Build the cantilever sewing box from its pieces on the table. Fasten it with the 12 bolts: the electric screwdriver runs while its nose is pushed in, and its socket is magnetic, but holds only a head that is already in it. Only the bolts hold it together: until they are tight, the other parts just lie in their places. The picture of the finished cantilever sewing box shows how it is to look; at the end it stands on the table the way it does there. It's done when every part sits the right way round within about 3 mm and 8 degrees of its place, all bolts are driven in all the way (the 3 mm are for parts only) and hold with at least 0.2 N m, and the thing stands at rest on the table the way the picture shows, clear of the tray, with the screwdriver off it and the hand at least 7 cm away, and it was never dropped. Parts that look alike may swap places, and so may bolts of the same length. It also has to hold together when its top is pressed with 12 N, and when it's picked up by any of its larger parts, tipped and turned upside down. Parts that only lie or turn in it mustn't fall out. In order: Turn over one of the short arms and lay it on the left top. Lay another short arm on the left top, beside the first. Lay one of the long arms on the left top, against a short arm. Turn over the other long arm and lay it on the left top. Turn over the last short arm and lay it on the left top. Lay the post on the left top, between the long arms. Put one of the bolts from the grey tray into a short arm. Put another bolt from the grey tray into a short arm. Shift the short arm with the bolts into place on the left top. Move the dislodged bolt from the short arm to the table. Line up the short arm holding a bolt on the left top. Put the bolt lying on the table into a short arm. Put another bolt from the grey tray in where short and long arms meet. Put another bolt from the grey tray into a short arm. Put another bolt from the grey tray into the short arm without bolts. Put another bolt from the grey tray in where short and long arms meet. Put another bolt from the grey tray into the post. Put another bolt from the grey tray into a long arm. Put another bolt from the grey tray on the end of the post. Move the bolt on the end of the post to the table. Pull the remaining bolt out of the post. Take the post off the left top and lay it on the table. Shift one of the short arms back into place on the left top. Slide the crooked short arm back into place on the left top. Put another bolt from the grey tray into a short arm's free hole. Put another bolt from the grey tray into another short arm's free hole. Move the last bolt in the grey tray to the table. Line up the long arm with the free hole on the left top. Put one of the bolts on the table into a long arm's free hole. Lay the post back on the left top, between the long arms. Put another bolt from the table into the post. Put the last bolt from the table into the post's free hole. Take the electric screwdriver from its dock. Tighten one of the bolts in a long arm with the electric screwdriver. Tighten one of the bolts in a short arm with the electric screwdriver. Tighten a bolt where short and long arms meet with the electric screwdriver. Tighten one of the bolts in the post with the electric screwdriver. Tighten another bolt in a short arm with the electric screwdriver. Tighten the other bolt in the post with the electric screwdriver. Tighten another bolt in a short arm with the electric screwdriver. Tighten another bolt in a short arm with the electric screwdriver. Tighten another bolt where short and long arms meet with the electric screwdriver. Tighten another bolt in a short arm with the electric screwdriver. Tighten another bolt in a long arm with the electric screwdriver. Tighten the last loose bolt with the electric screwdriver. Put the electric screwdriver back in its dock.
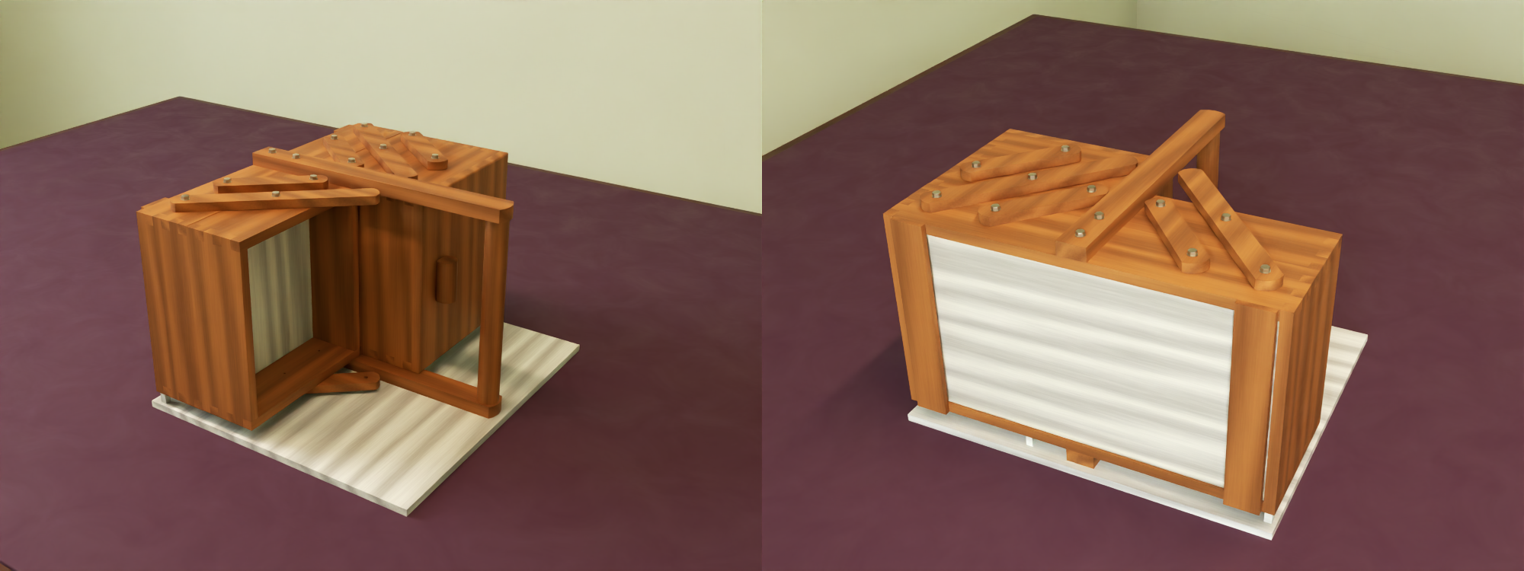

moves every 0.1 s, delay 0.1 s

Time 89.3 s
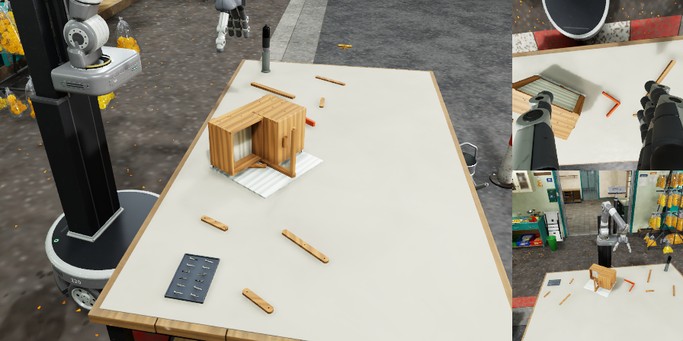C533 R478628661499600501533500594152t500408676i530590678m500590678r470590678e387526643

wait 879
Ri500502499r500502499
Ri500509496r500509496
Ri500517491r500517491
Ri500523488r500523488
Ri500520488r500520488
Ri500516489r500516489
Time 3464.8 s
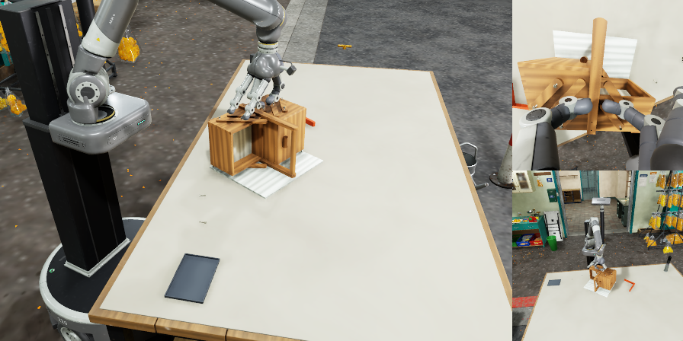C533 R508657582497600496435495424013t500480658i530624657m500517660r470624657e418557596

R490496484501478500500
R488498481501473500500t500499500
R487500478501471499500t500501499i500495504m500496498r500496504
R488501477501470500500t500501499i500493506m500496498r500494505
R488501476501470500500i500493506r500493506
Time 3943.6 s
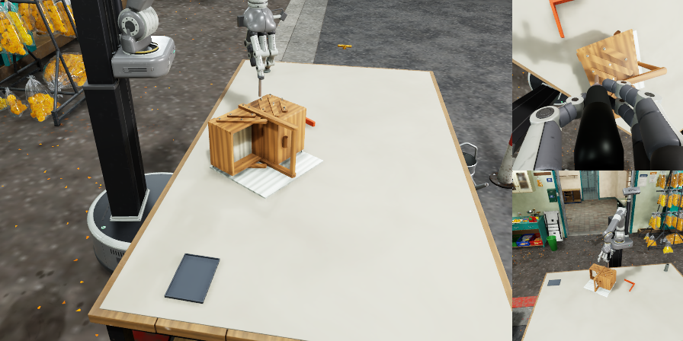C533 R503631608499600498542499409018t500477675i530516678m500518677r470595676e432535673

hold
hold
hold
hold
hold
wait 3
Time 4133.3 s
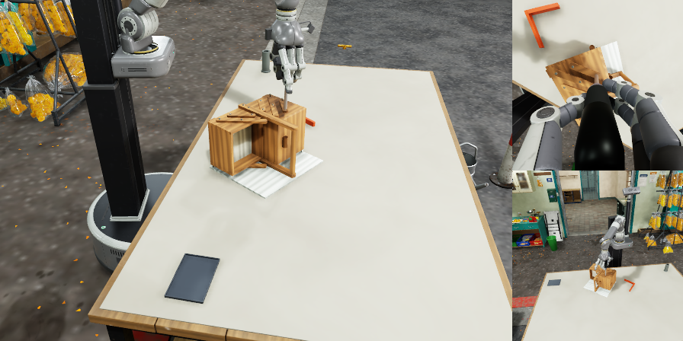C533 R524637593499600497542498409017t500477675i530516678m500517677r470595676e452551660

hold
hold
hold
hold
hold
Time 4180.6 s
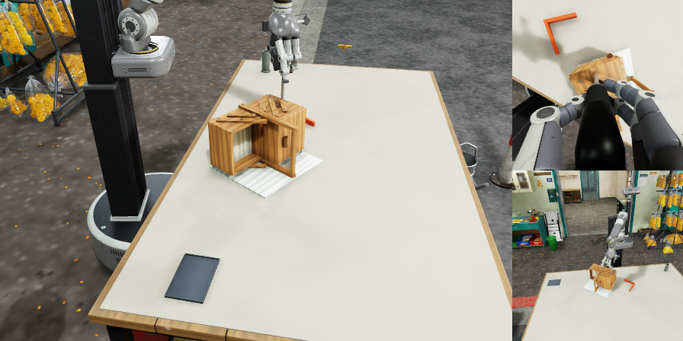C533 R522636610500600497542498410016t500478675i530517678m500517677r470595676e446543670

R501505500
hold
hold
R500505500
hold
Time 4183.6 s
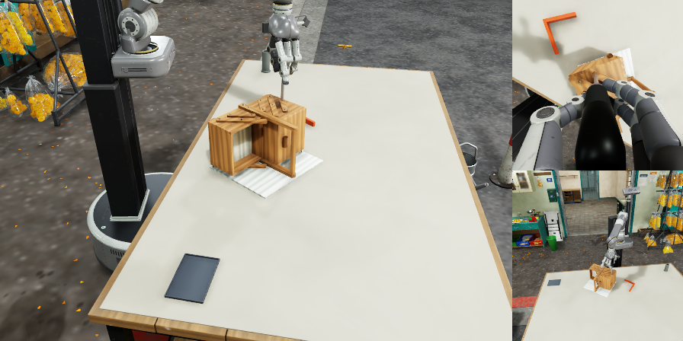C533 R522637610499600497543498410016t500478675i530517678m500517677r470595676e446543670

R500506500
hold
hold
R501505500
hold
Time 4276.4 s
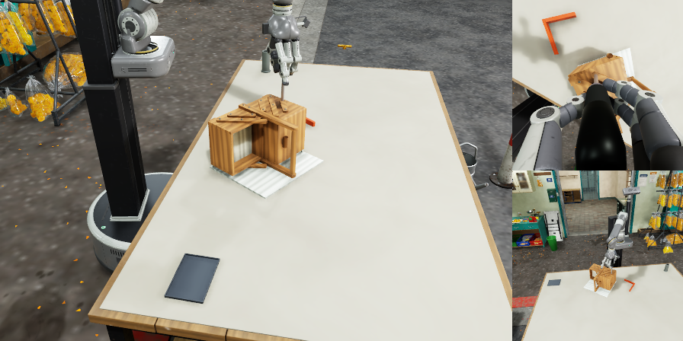C533 R522638610500600497542497409016t500478675i530517678m500517677r470595676e446544670

R500504500
R500502500
R501497500
R501492501
R500489505
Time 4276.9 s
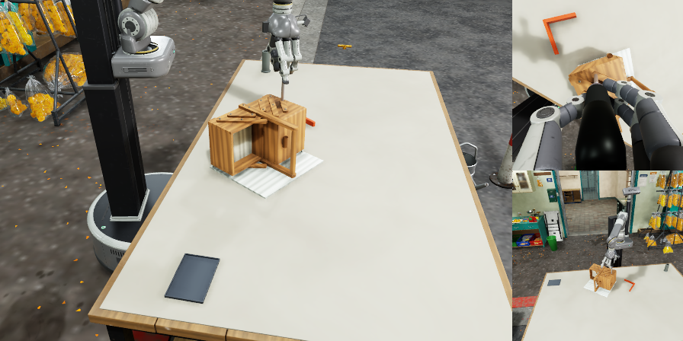C533 R522636610499600497542498409016t500478675i530517678m500517677r470595676e446543670

R499482511
R498483520500499500500
R498488530500498500500
R498494538500498500500
R497497544500497500500
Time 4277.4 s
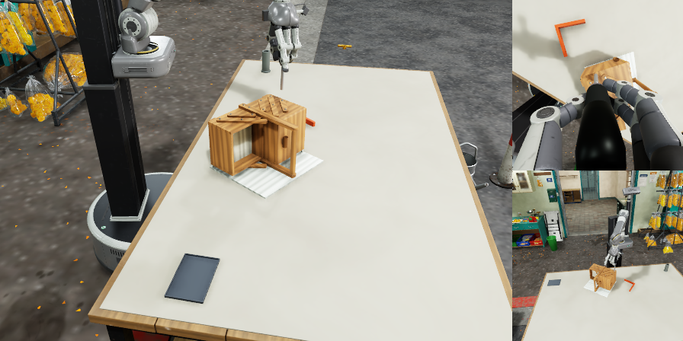C533 R522630621500600497544497410016t500478675i530517678m500517677r470595676e441539675

R497500546501497500500i500480491
R497501547501497500500
R497503548500497500500
R497504549500497500500
R497506548501497500500
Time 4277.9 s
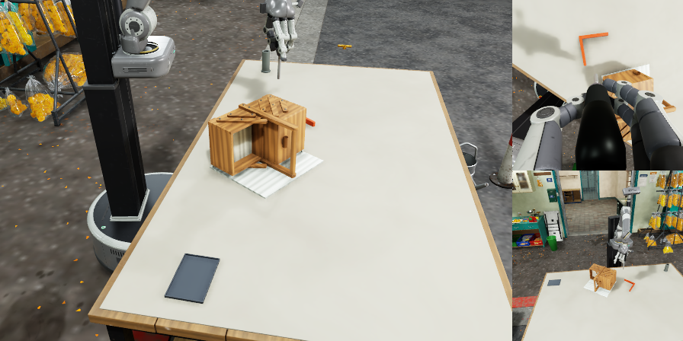C533 R520631647500600496549497413016t500478675i530517678m500517677r470595676e433534684

R497507548501498500500
R496507549501498500500
R495505551501497500500
R495504550500497500500
R497504549500497500500
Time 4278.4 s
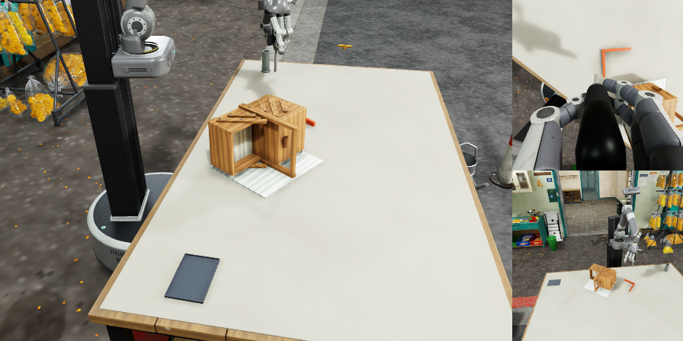C533 R519635675500600497554497416016t500478675i530517678m500517677r470595676e427531691

R499504549501497500500
R499505548501497500500
R498505548501497500500
R498505549501497500500
R499505549500497499500
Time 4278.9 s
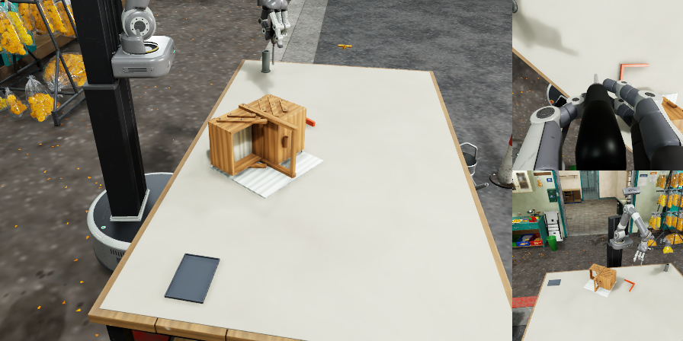C533 R518638702500600497558498419016t500478675i530517678m500517677r470595676e426531697

R498505549500497499500
R497505549501497500500
R498506549501497500500
R497506549
R495505549501497499500
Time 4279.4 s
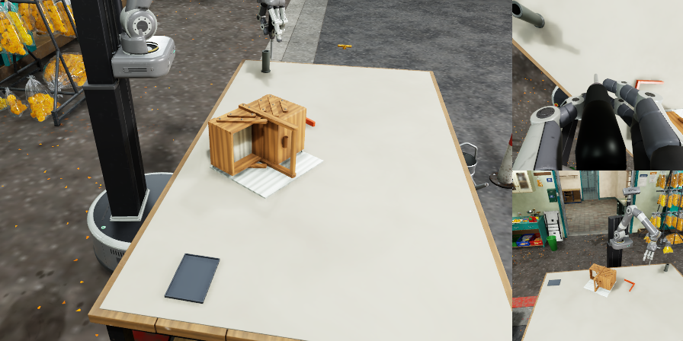C533 R517642730500600497563497422016t500478675i530517678m500517677r470595676e429533705

R495505548501497499500
R496505549501497500500
R497506549501497500500
R497506549500497499500
R497505549500497499500
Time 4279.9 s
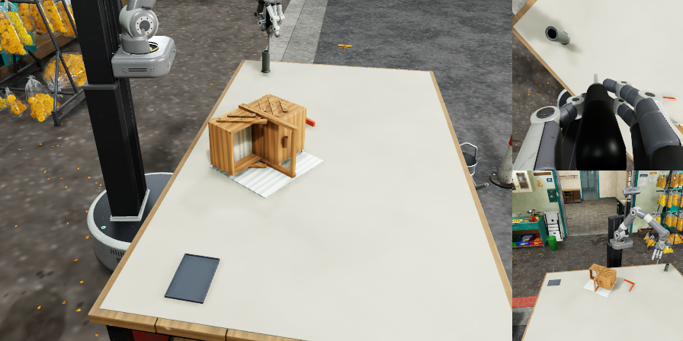C533 R515646758501600497567497426015t500478675i530517678m500517677r470595676e434538715

R497505549501497500500
R498506549501497500500
R497506548501497499500
R497505544501498499500
R498504538501498500500
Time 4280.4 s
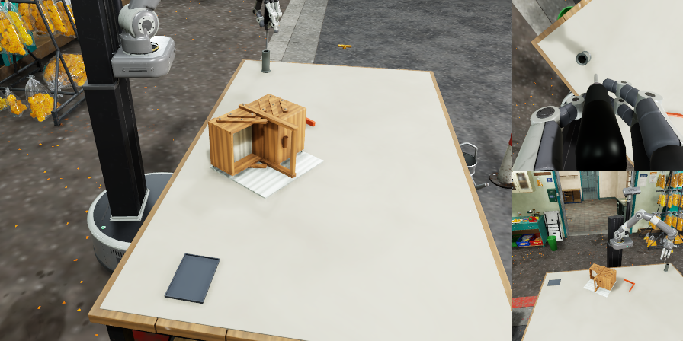C533 R514650785501600497571497429015t500478675i530517678m500516677r470595676e439546728

R499502529
R498501520501499499500
R499500511501499499500
R499499504
R500499501
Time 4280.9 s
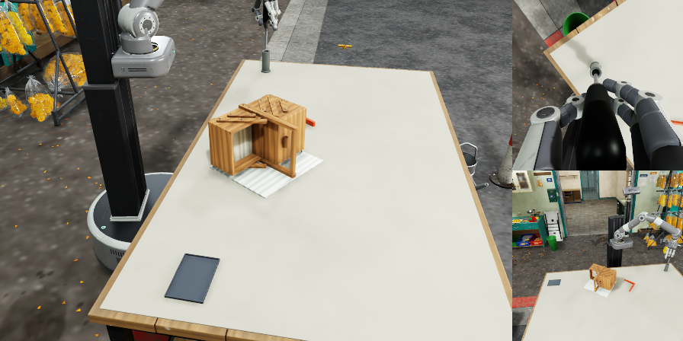C533 R513651798501600497572497431015t500478675i530517678m500516677r470595676e442553736

hold
hold
hold
hold
hold
hold
hold
hold
hold
hold
Rt500521491
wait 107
Ri500479491
hold
hold
hold
hold
hold
hold
hold
hold
hold
hold
hold
hold
hold
hold
hold
hold
hold
hold
hold
hold
hold
hold
hold
hold
hold
hold
hold
hold
hold
hold
hold
hold
Rm500489496
Ri500479490
hold
hold
hold
hold
hold
hold
hold
hold
hold
hold
hold
hold
hold
hold
hold
hold
hold
hold
hold
hold
hold
hold
hold
hold
hold
hold
hold
R500499499
R500501499
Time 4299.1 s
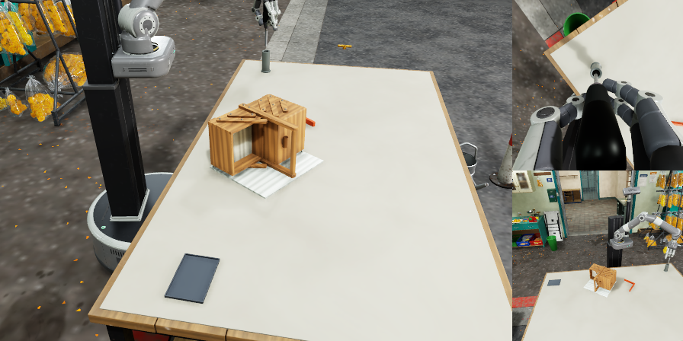C533 R513651798502600498572497431015t500478675i530517678m500516677r470595676e442553736

R500504499
R500509499
R499515499499500499500
R499522499
R499526499
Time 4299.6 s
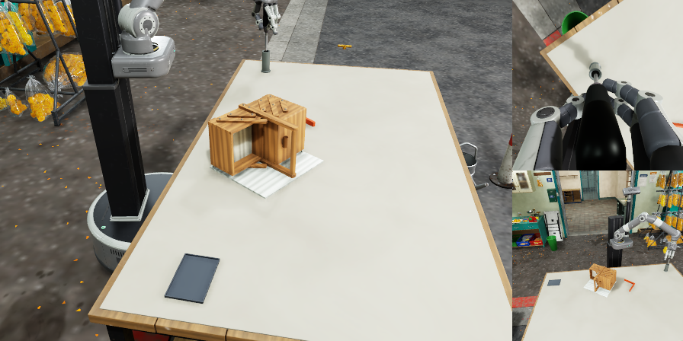C533 R513657797502600497572496431015t500478675i530517678m500516677r470595676e442554737

R500528499
R500528500
R500526500
R500521500
R500514499
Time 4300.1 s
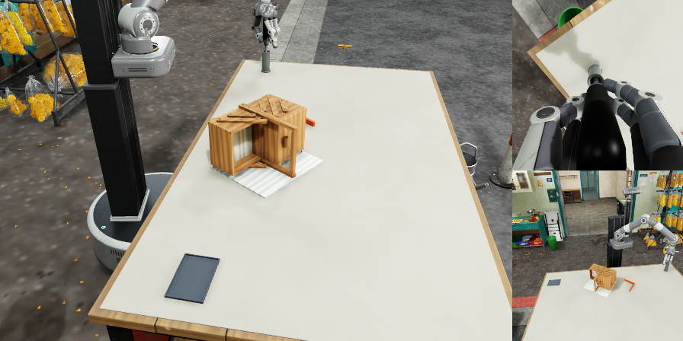C533 R513673797502600496572496431015t500478675i530517678m500516677r470595676e446559740

R499507500
R499502500
R499500500
R500499500
hold
hold
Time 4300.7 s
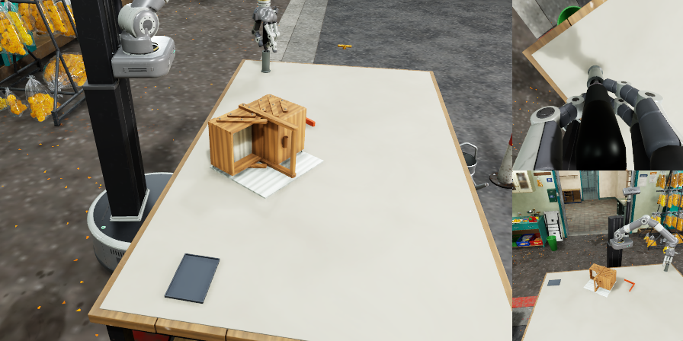C533 R513677798502600497572496431015t500478675i530517678m500516677r470595676e447561741

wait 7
Ri500482493m500486494
R500501500
R500503500
R499504500
R499503499
R500502499
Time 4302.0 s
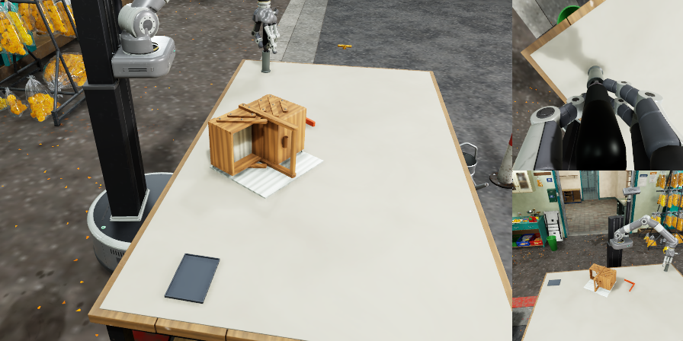C533 R513679798502600497572496431015t500478675i530517678m500516677r470595676e447562742

R501502500
R500503500
R500503500
R500503500
R500503500
